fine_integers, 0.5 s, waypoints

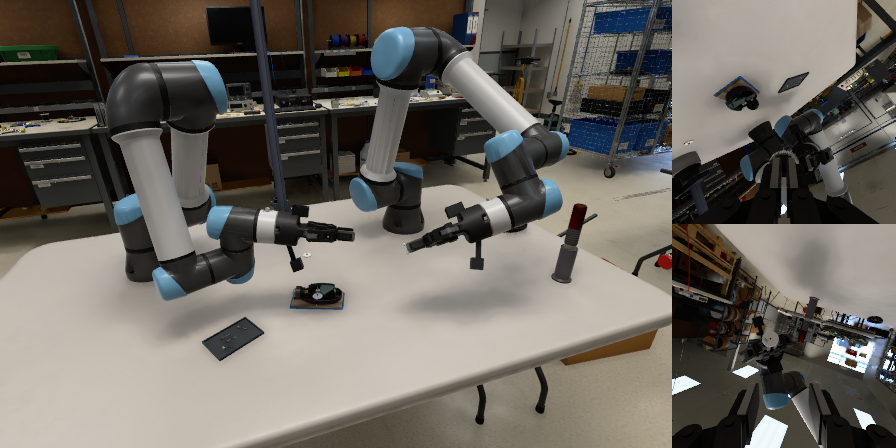R 442 71 210, 30 94 -14, -92 25 -29, 42. L 516 220 191, -26 -90 -36, 71 -43 56, 4. Camera 1144 -149 581, -87 25 -43, 30 95 -4
44239,7109,20999,-12404,12502,7115,4199,51569,21957,19128,19196,6415,-7958,393

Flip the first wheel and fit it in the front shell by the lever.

45730,9373,21957,-12019,11025,7393,4200,48725,19196,21343,16505,4124,-7687,0
